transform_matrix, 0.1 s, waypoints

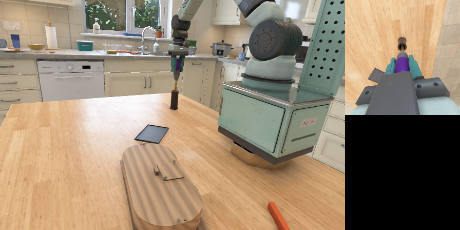R 39 -541 215, 1 0 -100, -100 -7 -1, 34. Camera 606 414 370, -47 -81 -35, -87 48 7
matrix: 0.069 -0.998 0.007 0.039 -0.998 -0.069 0.000 -0.541 0.001 -0.007 -1.000 0.215; gripper: 0.034

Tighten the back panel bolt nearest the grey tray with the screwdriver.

matrix: 0.076 -0.997 0.015 0.054 -0.997 -0.076 -0.005 -0.525 0.006 -0.014 -1.000 0.262; gripper: 0.000
